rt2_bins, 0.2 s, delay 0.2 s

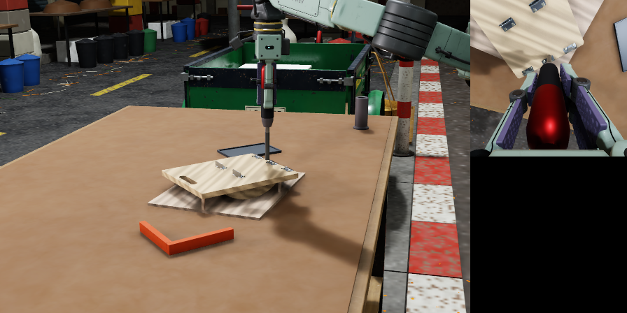R 717 94 196, 1 0 -100, 31 -95 0, 29. Base. Camera 386 1511 483, 27 -92 -28, -96 -27 -2

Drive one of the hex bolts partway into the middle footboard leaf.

0 129 129 127 128 128 128 223 128 128 128
